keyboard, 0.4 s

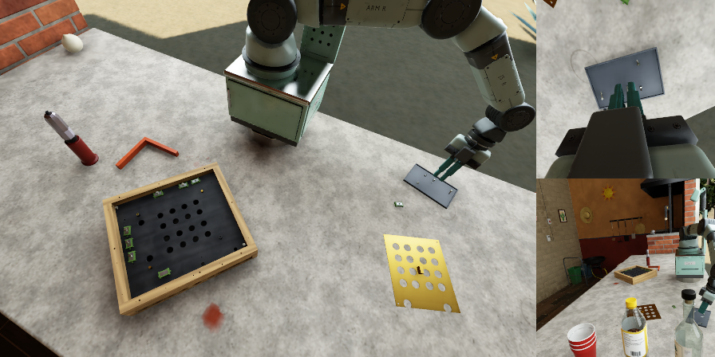R 584 597 424, -25 94 -23, -67 0 75, 10. Camera 644, 5 84 54, 100 -6 0

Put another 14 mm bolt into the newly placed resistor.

> f2
